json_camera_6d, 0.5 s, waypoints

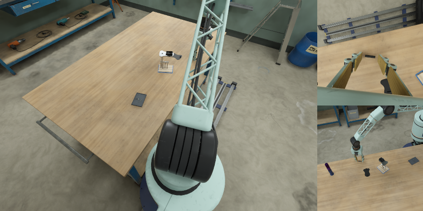R 344 -440 1285, 0 58 82, -80 49 -35, 66. Base. Camera 825, 0 -58 -81
{"arm": {"position": [0.344, -0.440, 1.285], "rotation": [0.602, 0.651, -0.463, -0.798, 0.491, -0.349], "gripper": 0.066}, "base": [0.000, 0.000, 0.000]}

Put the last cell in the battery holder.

{"arm": {"position": [0.344, -0.440, 1.285], "rotation": [0.602, 0.651, -0.462, -0.798, 0.491, -0.348], "gripper": 0.033}, "base": [0.000, 0.000, 0.000]}
